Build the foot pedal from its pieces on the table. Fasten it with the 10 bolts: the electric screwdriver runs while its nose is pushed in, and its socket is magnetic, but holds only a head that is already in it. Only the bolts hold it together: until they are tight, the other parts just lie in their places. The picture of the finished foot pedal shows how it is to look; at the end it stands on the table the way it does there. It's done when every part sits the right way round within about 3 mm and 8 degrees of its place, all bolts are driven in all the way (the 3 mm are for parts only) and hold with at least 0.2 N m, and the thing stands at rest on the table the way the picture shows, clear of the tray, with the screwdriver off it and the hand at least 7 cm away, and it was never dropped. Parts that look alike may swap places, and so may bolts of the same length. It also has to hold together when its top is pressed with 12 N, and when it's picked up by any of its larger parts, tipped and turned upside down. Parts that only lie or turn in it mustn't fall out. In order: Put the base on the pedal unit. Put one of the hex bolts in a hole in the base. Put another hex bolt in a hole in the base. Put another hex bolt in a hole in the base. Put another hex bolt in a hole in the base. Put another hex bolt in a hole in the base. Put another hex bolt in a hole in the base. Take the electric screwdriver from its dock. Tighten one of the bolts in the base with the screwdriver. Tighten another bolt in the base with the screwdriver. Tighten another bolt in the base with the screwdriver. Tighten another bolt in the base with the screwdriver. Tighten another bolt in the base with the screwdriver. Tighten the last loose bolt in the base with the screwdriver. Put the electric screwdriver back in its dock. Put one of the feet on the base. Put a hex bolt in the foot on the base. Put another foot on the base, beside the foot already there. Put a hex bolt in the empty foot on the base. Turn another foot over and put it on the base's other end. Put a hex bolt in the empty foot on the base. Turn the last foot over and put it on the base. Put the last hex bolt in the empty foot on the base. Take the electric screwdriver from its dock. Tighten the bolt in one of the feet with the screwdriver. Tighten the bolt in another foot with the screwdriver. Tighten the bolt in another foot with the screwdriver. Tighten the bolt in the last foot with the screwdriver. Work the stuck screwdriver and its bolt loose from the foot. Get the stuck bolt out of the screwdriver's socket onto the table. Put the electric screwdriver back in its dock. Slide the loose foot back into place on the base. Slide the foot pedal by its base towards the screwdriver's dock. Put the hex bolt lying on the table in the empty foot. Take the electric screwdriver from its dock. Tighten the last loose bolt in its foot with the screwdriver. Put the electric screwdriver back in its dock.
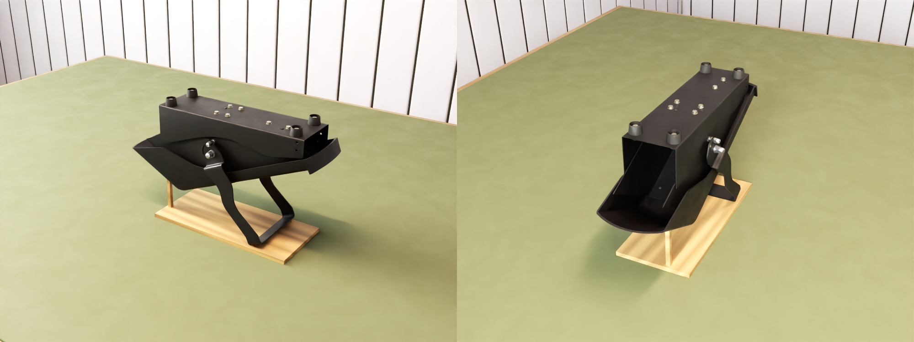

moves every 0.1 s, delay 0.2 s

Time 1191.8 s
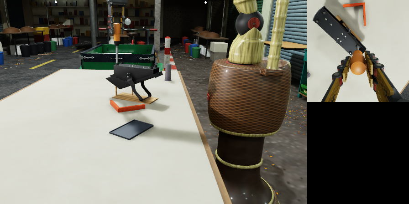C518 R457513572494600503407495463036e558409569

hold
hold
hold
hold
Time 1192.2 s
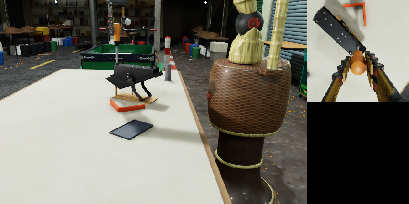C518 R457513572494600503407495463036e558409569

hold
hold
hold
hold
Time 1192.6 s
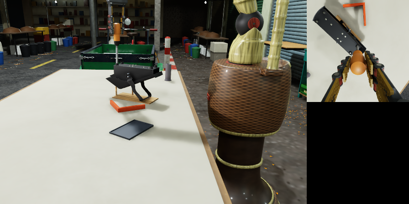C518 R457513572494600503407495463036e558409569

hold
hold
hold
hold
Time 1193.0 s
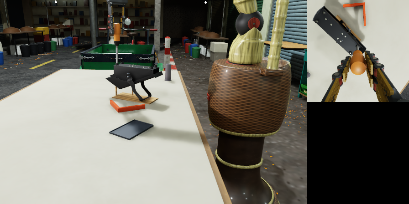C518 R457513572494600503407495463036e558409569

hold
hold
hold
hold
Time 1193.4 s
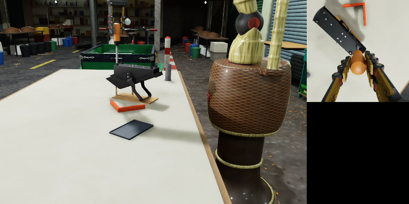C518 R457513572494600503407495463036e558409569

hold
hold
hold
hold
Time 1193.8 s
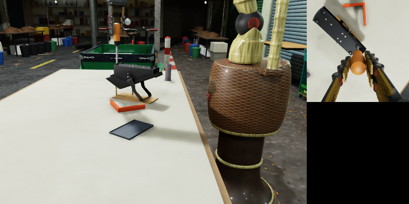C518 R457513572494600503407495463036e558409569

hold
hold
hold
hold
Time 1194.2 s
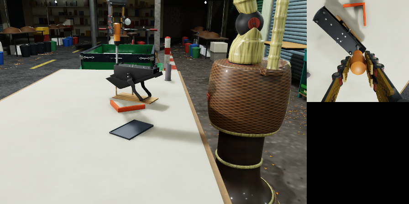C518 R457513572494600503407495463036e558409569

hold
hold
hold
hold
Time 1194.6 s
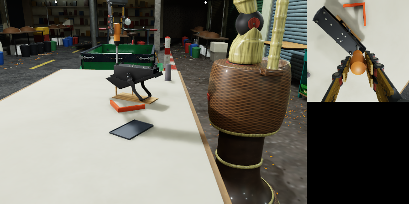C518 R457513572494600503407495463036e558409569

hold
hold
hold
hold
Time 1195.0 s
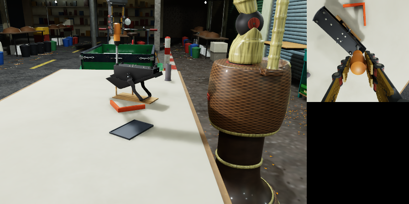C518 R457513572494600503407495463036e558409569

hold
hold
hold
hold
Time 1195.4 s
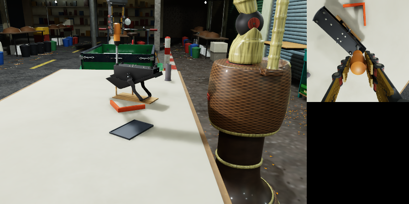C518 R457513572494600503407495463036e558409569

hold
hold
hold
hold
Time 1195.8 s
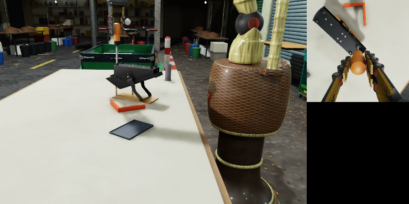C518 R457513572494600504407495463036e558409569

hold
hold
hold
hold
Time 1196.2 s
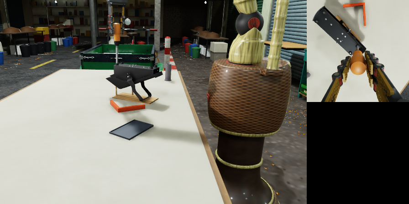C518 R457513572494600503407495463036e558409569

hold
hold
hold
hold
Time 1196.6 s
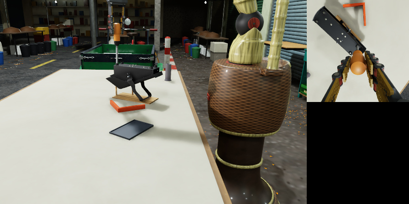C518 R457513572494600503407495463036e558409569

hold
hold
hold
R509516498
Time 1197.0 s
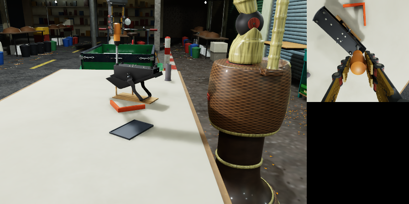C518 R457513572494600503407495463036e558409569

R510517498
R510518498500500498500
hold
hold
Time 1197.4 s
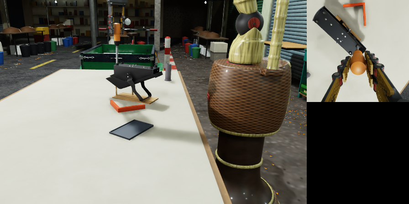C518 R457513572493600504407495463036e558409569

hold
hold
hold
hold
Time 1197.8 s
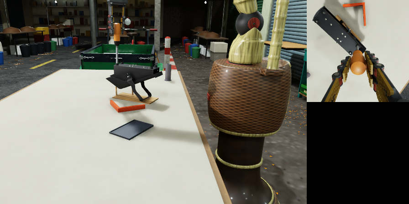C518 R457513572493600504407495463036e559409569

hold
hold
hold
hold
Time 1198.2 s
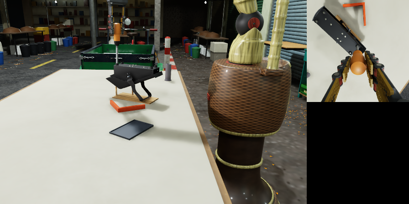C518 R457513572493600504407495463036e559409569

hold
hold
hold
hold
